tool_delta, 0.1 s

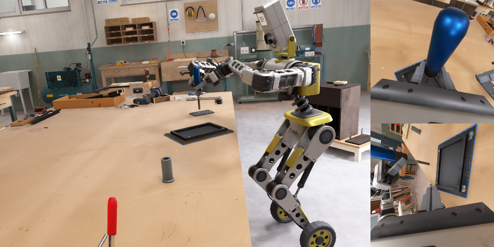R 59 304 1868, 11 55 -83, -55 73 41, 2. L 45 267 1697, -83 52 18, 21 0 98, 34. Base. Camera 521, -2 26 97, 100 8 0

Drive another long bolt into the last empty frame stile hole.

R516498550513510469502 L501500499500500500490 B500500500
